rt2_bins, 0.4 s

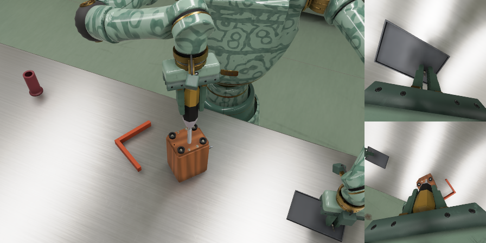R 531 -87 324, 12 5 -99, 38 -92 0, 33. L 612 313 16, 0 1 -100, 2 100 1, 11. Base. Camera 1066 -32 933, -62 -9 -78, -14 99 0

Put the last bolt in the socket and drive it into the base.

0 128 128 128 128 128 128 255 139 129 138 128 129 143 230 128 128 128
